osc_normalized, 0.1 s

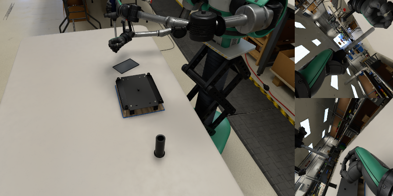R 482 -286 193, 18 97 16, 98 -18 -6, 0, tips 18 40 105, 19 52 107, 7 45 63, -10 43 56, -22 42 51. L 538 -322 388, 79 -61 -7, 62 78 13, 0, tips 35 -64 102, 20 -38 67, 6 -37 67, -9 -33 63, -22 -32 60. Base. Camera 865 750 819, -36 -64 -68, -88 48 1

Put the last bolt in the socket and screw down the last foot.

[0.010, 0.006, 0.039, 0.052, -0.024, 0.017, 1.00, 0.000, 0.000, 0.000, 0.000, 0.000, 0.000, 0.000, 0.000, 0.000, 0.000, 0.000, 0.000, 0.000, 0.000, 0.000, 0.000, 0.000, 0.000, 0.000, 0.000, 0.000, 1.00, 0.000, 0.000, 0.000, 0.000, 0.000, 0.000, 0.000, 0.000, 0.000, 0.000, 0.000, 0.000, 0.000, 0.000, 0.000, 0.000, 0.000, 0.000]
